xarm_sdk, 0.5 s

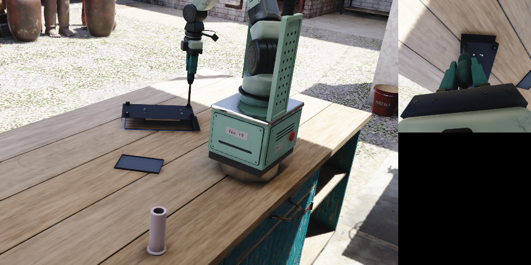R 409 -199 979, 0 -1 -100, -83 56 0, 30. Camera -594 1245 1478, 50 -77 -40, -82 -57 8
arm.set_servo_cartesian([409.0, -198.8, 979.4, 180.0, -0.5, -124.2])
arm.set_gripper_position(272)

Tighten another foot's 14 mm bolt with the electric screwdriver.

arm.set_servo_cartesian([409.1, -198.9, 985.3, 179.9, -0.4, -124.2])
arm.set_gripper_position(0)
